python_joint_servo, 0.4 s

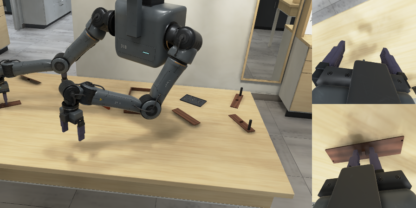R joints 26 30 45 49 -2 -88 63, 405 -716 19, 0 0 -100, -92 39 0, 28. L joints 24 -10 -40 88 20 -114 23, 461 -47 131, 0 0 -100, 0 -100 0, 94. Torso joints 438. Base. Camera 1173 837 893, -74 -48 -48, -57 82 6
right.servo_j([0.455, 0.519, 0.793, 0.849, -0.032, -1.530, 1.094])
right.gripper.move(0.028)
left.servo_j([0.414, -0.178, -0.701, 1.539, 0.340, -1.989, 0.395])
left.gripper.move(0.094)
torso.move(0.438)
base.move(0.000, 0.000, 0.000)

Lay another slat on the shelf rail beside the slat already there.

right.gripper.move(0.000)
